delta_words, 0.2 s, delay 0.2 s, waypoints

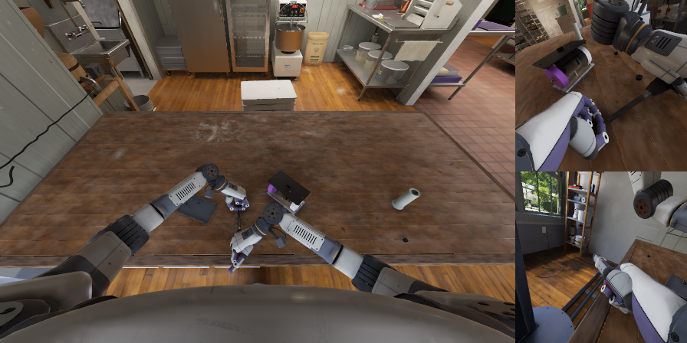R -63 692 122, -16 85 -50, -94 -29 -20, 0, tips 68 94 80, 21 42 76, 5 34 62, -11 31 59, -28 42 71. L -84 704 332, 3 94 -35, -100 0 -9, 0, tips 18 -41 105, 19 -53 107, 6 -45 63, -10 -43 56, -22 -42 51. Base. Head 0 52. Camera 699, 0 79 61, 100 0 0

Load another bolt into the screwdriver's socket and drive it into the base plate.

R up 1 away 1 tipright 1t496502500i500500498m500501497r499502498l500501499 L cw 1 tipleft 1t502486492i503514489m500500500r500500501l500500500 B500500500 E500500
